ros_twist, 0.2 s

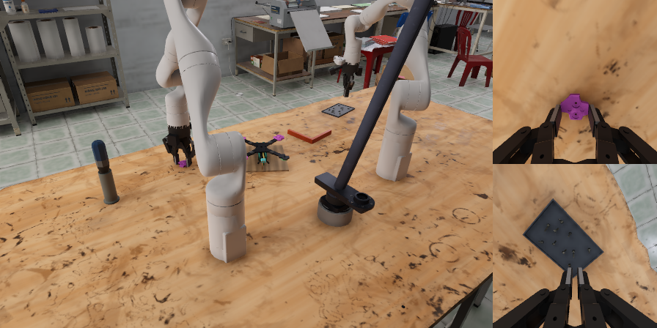R 563 -636 849, 0 1 -100, 84 -55 0, 7. L 510 250 785, 0 0 -100, -81 -59 0, 40. Camera -542 664 1433, 72 -47 -52, -55 -84 0

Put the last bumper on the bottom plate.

right_twist: {linear: {x: 0.000, y: 0.000, z: 0.000}, angular: {x: 0.00, y: 0.00, z: 0.00}}
right_gripper: {position: 0.009}
left_twist: {linear: {x: -0.007, y: -0.006, z: 0.049}, angular: {x: 0.00, y: 0.00, z: 0.00}}
left_gripper: {position: 0.031}
